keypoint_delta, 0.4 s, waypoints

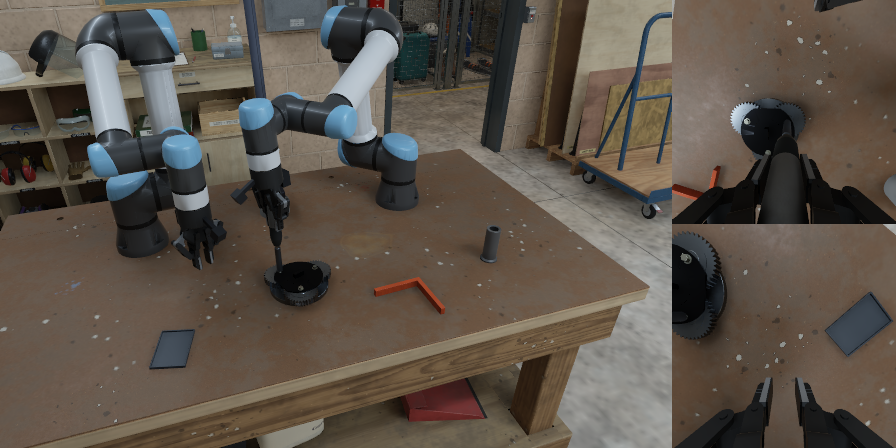R -327 675 951, 0 100 1, -64 1 -77, 24. L -161 626 1040, 7 100 -1, -64 5 77, 34. Camera 825, -1 52 85, 100 1 0

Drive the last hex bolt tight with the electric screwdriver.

R500500500 L499506501509500493497501508
